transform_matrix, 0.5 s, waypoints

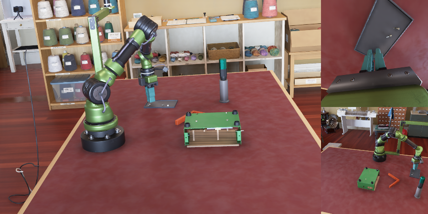R 153 408 33, 3 2 -100, 54 -84 0, 11. Camera 380 -1506 680, -9 94 -34, 99 7 -8
matrix: 0.843 0.538 0.026 0.153 0.538 -0.843 0.017 0.408 0.031 0.000 -1.000 0.033; gripper: 0.011

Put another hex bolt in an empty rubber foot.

matrix: 0.842 0.539 0.026 0.156 0.539 -0.842 0.019 0.410 0.032 -0.002 -0.999 0.016
